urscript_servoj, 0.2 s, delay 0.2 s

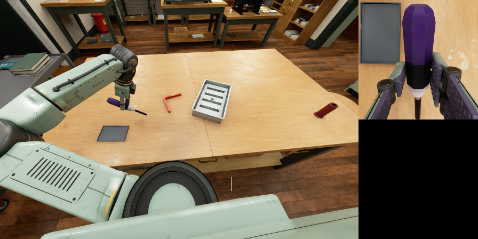R joints -72 103 85 111 -85 -101 60, 680 210 896, 5 36 -93, 99 -13 0, 30. Torso joints 619. Base. Head -8 54. Camera 229 -10 1339, 58 -8 -81, -14 -99 0
servoj([-1.2584, 1.7926, 1.4906, 1.9329, -1.4864, -1.7551, 1.0493])
rq_move(191)
set_torso([0.619])
set_base([0.000, 0.000, 0.0000])
set_head([-0.1379, 0.9416])

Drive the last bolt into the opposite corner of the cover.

servoj([-0.9546, 1.8754, 1.5308, 1.9472, -1.4246, -1.8056, 0.9800])
rq_move(255)
